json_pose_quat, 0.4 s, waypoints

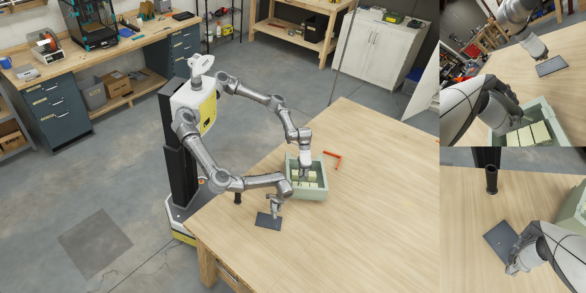R 670 -307 84, 14 -50 -86, -41 76 -51, 0, tips 19 44 122, 20 56 123, 7 48 69, -11 46 61. L 733 -16 197, 0 7 -100, -48 87 6, 21, tips 15 -31 133, 27 -68 134, 6 -69 134, -11 -46 60. Base. Camera 844 -1338 1554, -32 66 -68, 91 42 -1
{"right": {"position": [0.670, -0.307, 0.084], "rotation": [0.013, -0.220, 0.938, -0.268], "gripper": 0.000, "thumb": [0.019, 0.044, 0.122], "index": [0.020, 0.056, 0.123], "middle": [0.007, 0.048, 0.069], "ring": [-0.011, 0.046, 0.061]}, "left": {"position": [0.733, -0.016, 0.197], "rotation": [0.010, -0.249, 0.968, 0.035], "gripper": 0.021, "thumb": [0.015, -0.031, 0.133], "index": [0.027, -0.068, 0.134], "middle": [0.006, -0.069, 0.134], "ring": [-0.011, -0.046, 0.060]}, "base": [0.000, 0.000, 0.000]}

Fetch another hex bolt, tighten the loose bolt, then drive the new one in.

{"right": {"position": [0.699, -0.295, 0.110], "rotation": [0.155, -0.087, 0.900, -0.399], "thumb": [0.019, 0.048, 0.120], "index": [0.021, 0.052, 0.121]}, "left": {"position": [0.734, -0.026, 0.269], "rotation": [0.009, -0.249, 0.968, 0.037], "gripper": 0.006, "thumb": [0.011, -0.065, 0.119], "index": [0.023, -0.054, 0.129], "middle": [0.006, -0.052, 0.126], "ring": [-0.011, -0.046, 0.061]}}
